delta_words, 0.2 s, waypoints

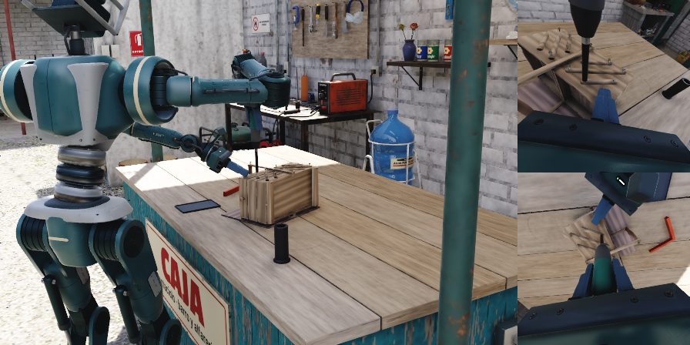R -19 279 1780, 14 99 9, -57 1 82, 32. L -61 431 1747, 86 47 -19, -22 1 -98, 0. Base. Camera 599, -1 24 97, 100 3 0

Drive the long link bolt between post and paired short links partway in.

R right 1 down 6 tipaway 0 close 32 L right 1 down 1 tipaway 0 B500500500
